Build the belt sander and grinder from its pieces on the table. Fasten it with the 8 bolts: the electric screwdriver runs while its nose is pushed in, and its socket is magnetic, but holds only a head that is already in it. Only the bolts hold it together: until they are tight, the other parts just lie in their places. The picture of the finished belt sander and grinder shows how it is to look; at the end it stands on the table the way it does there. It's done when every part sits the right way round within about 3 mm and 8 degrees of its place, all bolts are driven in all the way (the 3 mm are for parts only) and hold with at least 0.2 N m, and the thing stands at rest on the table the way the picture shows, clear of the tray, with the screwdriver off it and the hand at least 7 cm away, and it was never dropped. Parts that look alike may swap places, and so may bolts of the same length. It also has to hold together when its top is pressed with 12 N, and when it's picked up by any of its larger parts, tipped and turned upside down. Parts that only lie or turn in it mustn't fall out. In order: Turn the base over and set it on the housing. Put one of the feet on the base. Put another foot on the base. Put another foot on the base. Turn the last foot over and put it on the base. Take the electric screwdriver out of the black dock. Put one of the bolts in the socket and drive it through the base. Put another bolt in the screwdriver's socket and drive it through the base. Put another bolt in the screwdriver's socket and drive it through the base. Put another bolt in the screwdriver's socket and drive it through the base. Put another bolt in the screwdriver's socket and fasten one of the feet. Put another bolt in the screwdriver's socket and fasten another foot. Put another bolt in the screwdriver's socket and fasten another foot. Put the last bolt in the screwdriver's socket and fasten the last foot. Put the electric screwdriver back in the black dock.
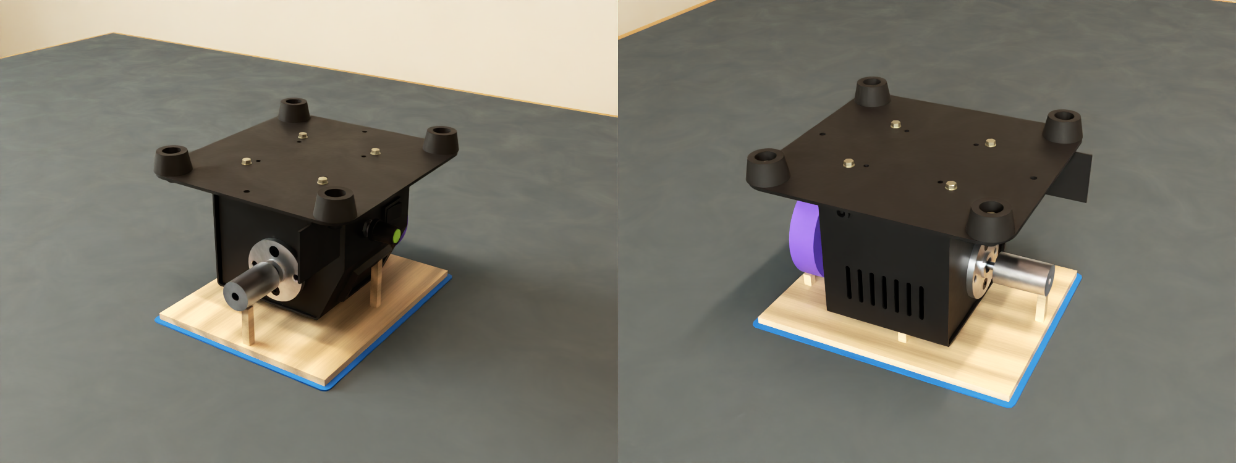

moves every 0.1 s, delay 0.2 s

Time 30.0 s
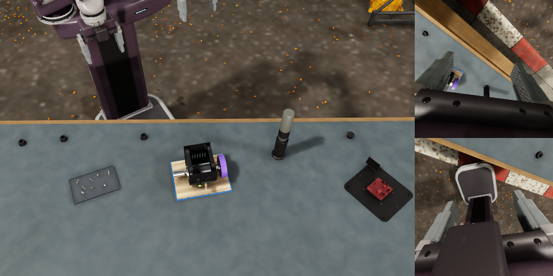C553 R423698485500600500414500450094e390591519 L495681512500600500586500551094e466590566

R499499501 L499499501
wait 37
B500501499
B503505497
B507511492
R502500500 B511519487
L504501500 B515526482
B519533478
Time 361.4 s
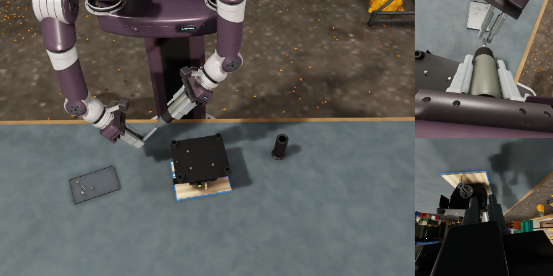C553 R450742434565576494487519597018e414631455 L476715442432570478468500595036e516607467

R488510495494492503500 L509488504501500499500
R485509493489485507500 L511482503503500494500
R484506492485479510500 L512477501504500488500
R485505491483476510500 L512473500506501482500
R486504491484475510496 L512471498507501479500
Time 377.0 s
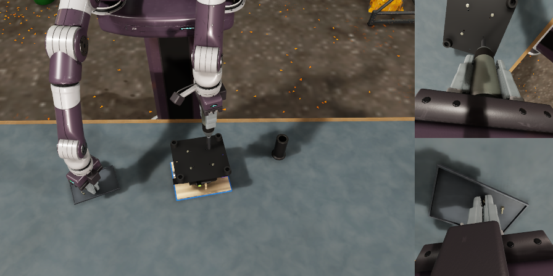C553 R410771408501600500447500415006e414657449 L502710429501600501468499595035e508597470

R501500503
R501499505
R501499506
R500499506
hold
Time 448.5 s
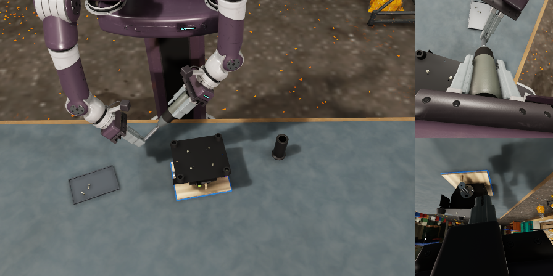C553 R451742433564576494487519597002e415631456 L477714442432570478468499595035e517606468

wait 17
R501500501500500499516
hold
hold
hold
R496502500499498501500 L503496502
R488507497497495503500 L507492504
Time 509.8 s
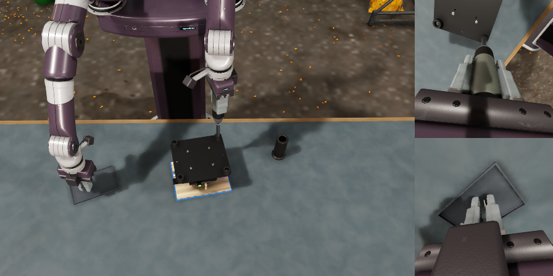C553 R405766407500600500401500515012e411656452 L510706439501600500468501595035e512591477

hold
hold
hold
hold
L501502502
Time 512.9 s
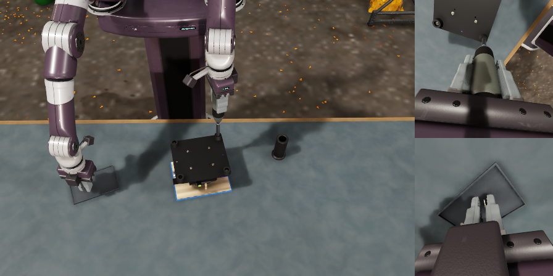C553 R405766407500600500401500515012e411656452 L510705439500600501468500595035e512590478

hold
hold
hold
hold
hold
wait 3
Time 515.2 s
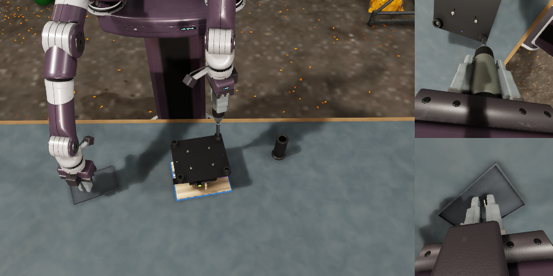C553 R405766407500600500401500515012e411656452 L510705439500600501468500595035e512590478

L500500501
L500501501
L500501501
L500501501
L500502501
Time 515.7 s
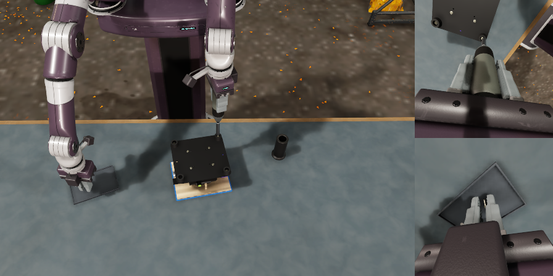C553 R405766407500600500401500515012e411656452 L510705440500600502468499595035e512590478

L500498501
hold
hold
hold
hold
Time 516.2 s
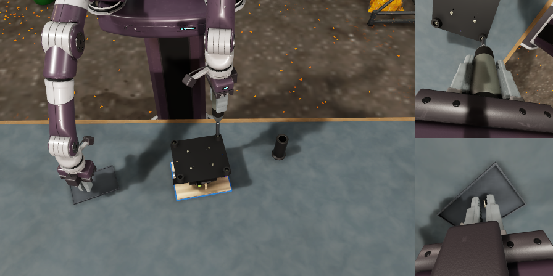C553 R405767407500600500401500515012e411656452 L509705440501600502468499595035e512590478

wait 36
L501498501
L501497501
L501497499
L501498498
L501496498
L500494500
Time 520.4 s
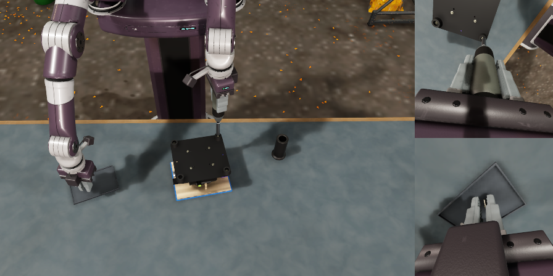C553 R405766407500600500401500515012e411656452 L510705439500600501468499595035e512590478

L500495501
hold
L500499501
L500500501
L500499503
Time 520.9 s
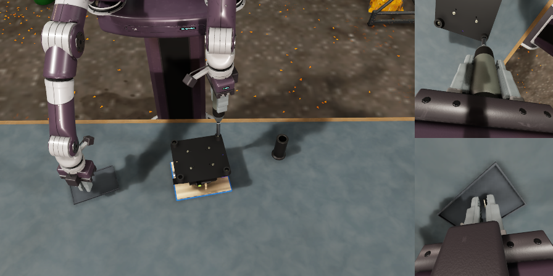C553 R405766407500600500401500515012e411656452 L510704439500600501468499595035e512590478

L500499504
hold
L501500502
L501501501
L501501501
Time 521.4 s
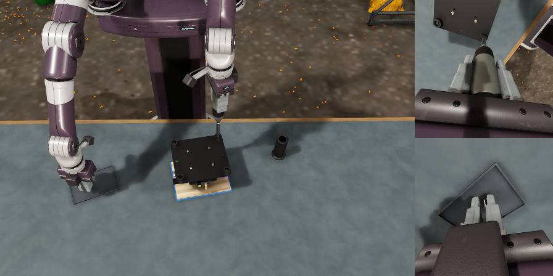C553 R405766407500600500401500515012e411656452 L510704439500600501468499595035e512590478

L500501501
L500502501
L500498501
hold
hold
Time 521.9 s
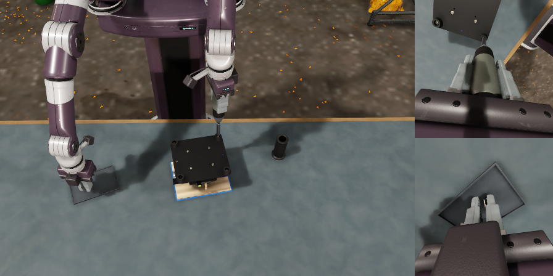C553 R405766407500600500401500515012e411656452 L510705439501600501468499595035e512590477

hold
hold
hold
hold
hold
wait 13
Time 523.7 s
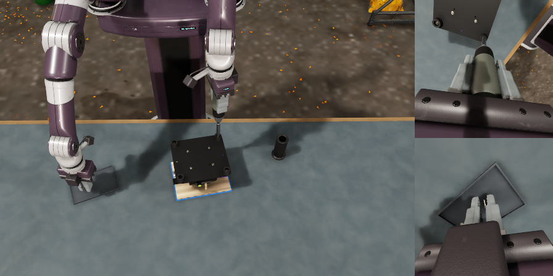C553 R405766407500600500401500515012e411656452 L510705439500600502468499595035e512590478

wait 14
L500497501
L500497500
L500497499
L500496500
L500494501
L500496501
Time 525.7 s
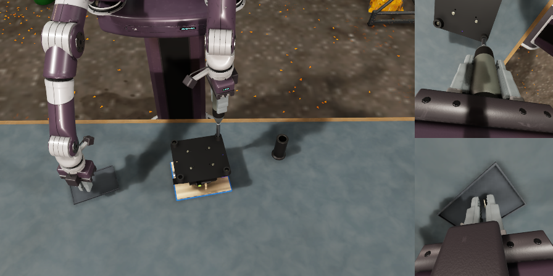C553 R405766407500600500401500515012e411656452 L510705439500600502468499595035e512590478

L500499501
L500500501
L501499502
L500499503
hold
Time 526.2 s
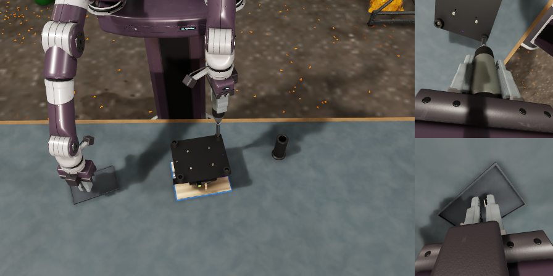C553 R405766407500600500401500515012e411656452 L510704438500600502468499595035e512590478

L500499502
L500501502
hold
L501501501
L500498501
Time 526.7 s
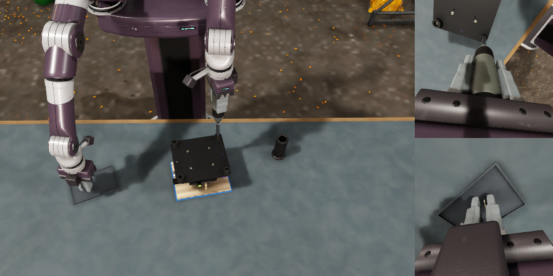C553 R405766407500600500401500515012e411656452 L510705439500600502468499595035e512590478

L500498501
hold
hold
hold
hold
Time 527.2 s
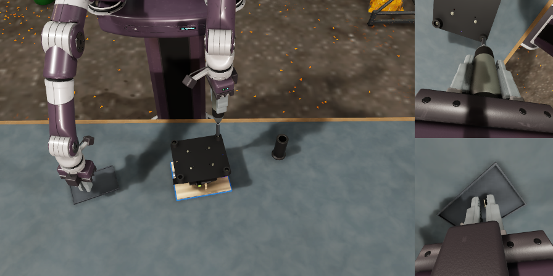C553 R405766407500600500401500515012e411656452 L510705439500600502468499595035e512590478

hold
hold
hold
hold
hold
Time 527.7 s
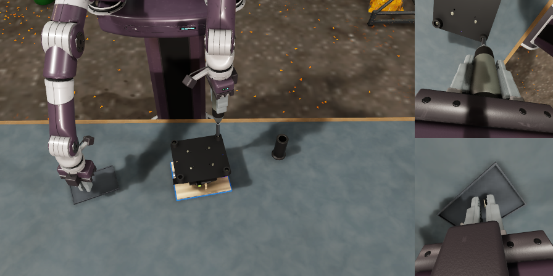C553 R405766407500600500401500515012e411656452 L510705439500600502468499595035e512590478

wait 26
L501498502
L501497501
hold
L500498499
L501497499
L501494500
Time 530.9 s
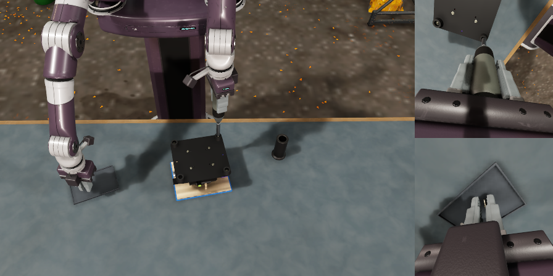C553 R405766407500600500401500515012e411656452 L510705439500600502468499595035e512590478

hold
hold
L500499501
L500500501
L500500502
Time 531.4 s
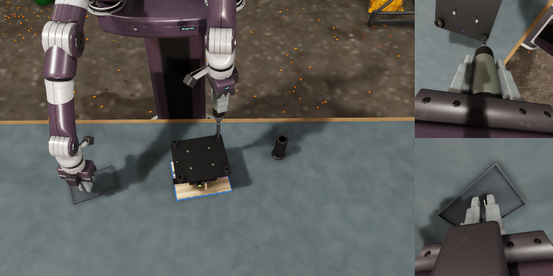C553 R405766407500600500401500515012e411656452 L510704438500600501468499595035e512590478

L500499503
L500498503
L500499502
L500501502
hold
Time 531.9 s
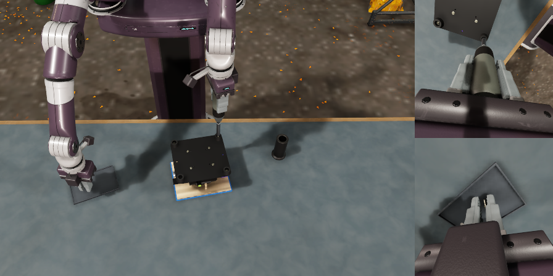C553 R405766407500600500401500515012e411656452 L510704439500600501468499595035e512590478

L500501501
L500502501
L500498501
hold
hold
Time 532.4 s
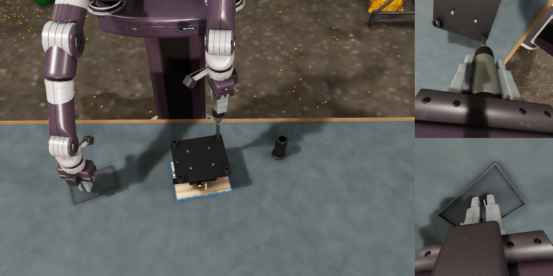C553 R405766407500600500401500515012e411656452 L510705439501600502468499595035e512590477

hold
hold
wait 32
L500497501
hold
L500497500
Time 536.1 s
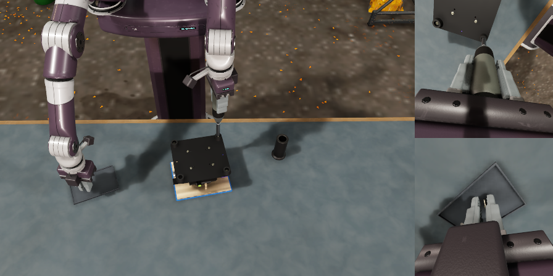C553 R405766407500600500401500515012e411656452 L510705439500600502468499595035e512590478

hold
L501496501
L501495501
hold
L500499501
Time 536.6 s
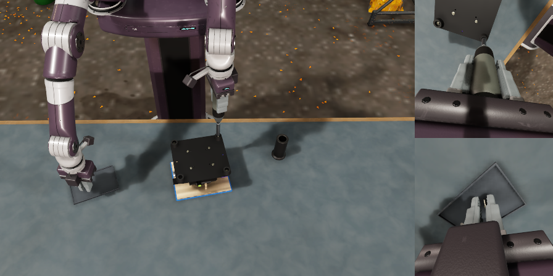C553 R405766407500600500401500515012e411656452 L510704439500600501468499595035e512590478

L500500501
hold
L500499503
hold
L500499502
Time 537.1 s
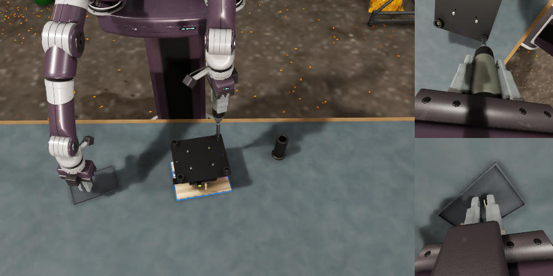C553 R405766407500600500401500515012e411656452 L510704439500600502468499595035e512590478

L500500502
L500501501
L500501501
L500498501
hold
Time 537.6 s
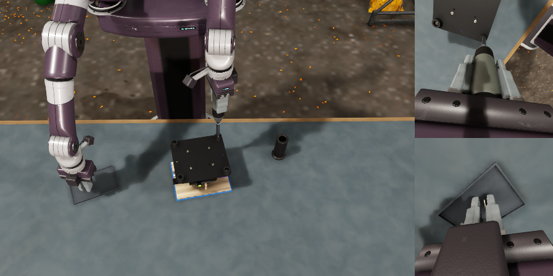C553 R405766407500600500401500515012e411656452 L510705439500600502468499595035e512590478

hold
hold
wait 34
L501497500
L501497499
L501495500
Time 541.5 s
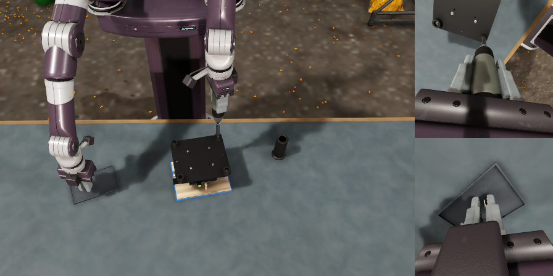C553 R405766407500600500401500515012e411656452 L510705439500600502468499595035e512590478

L500494501
hold
L500499501
L501500501
L501500501
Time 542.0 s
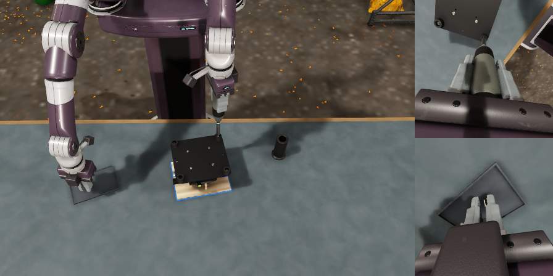C553 R405766407500600500401500515012e411656452 L510704439500600502468499595035e512590479

L500499502
L499499503
L499499503
L500500502
L500501501
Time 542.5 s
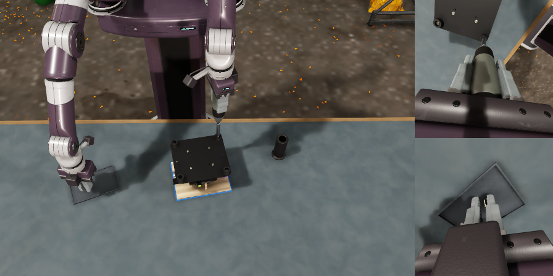C553 R405766407500600500401500515012e411656452 L510705439500600501468499595035e512590478

L500501500
L500498501
hold
hold
hold
